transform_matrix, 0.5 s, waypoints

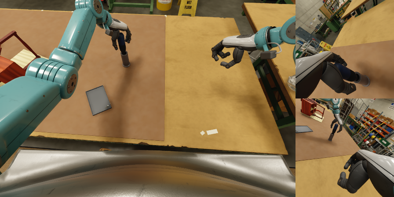R 489 -269 969, -8 12 -99, 82 57 0, 5, tips 18 33 107, 18 62 108, 7 43 74. L 670 142 905, -2 6 -100, -77 63 5, 61, tips 15 -9 124, 23 -85 125, 7 -85 125. Base. Camera 129 1 1352, 46 1 -89, 2 -100 0
right matrix: -0.566 0.821 -0.078 0.489 0.812 0.571 0.120 -0.269 0.143 0.004 -0.990 0.969; gripper: 0.005; thumb: 0.018 0.033 0.107; index: 0.018 0.062 0.108; middle: 0.007 0.043 0.074
left matrix: -0.634 -0.773 -0.020 0.670 -0.772 0.633 0.057 0.142 -0.032 0.052 -0.998 0.905; gripper: 0.061; thumb: 0.015 -0.009 0.124; index: 0.023 -0.085 0.125; middle: 0.007 -0.085 0.125
base: 0.000 0.000 0.000

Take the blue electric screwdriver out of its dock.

right matrix: -0.566 0.821 -0.078 0.490 0.812 0.571 0.119 -0.269 0.143 0.004 -0.990 0.970; gripper: 0.004; thumb: 0.019 0.033 0.106; middle: 0.007 0.043 0.073
left matrix: -0.635 -0.772 -0.018 0.670 -0.772 0.633 0.057 0.142 -0.032 0.050 -0.998 0.883; index: 0.023 -0.084 0.125
